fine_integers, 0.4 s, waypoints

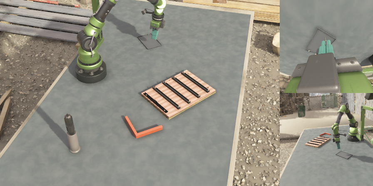R 264 344 72, -12 0 -99, -6 -100 1, 5. Camera 716 -1380 1203, -23 71 -66, 96 29 -2
26393,34439,7163,31323,-916,-1930,525

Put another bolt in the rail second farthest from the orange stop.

30194,27374,9498,28720,7715,-5901,478
